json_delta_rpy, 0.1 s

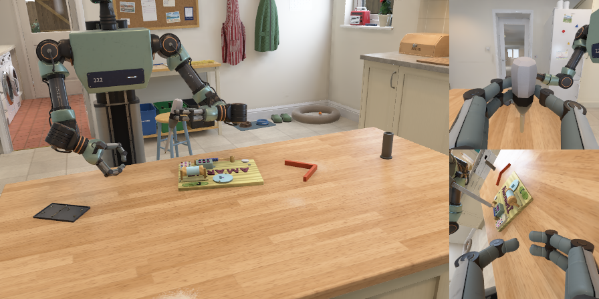R 500 -29 107, -1 82 -57, 65 -42 -63, 14, tips 0 -16 130, 12 15 131, -12 15 130. L 471 175 261, 0 -99 12, -100 0 -4, 27, tips 0 21 144, 12 -23 146, -12 -23 146. Base. Camera 1845 -94 617, -89 29 -34, 32 95 -4

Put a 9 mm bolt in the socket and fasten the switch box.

{"left": {"position": {"x": -5.8, "y": 20.1, "z": -1.2}, "rotation": {"roll": 2.7, "pitch": 0.3, "yaw": 0.3}, "grip": 0.10}}
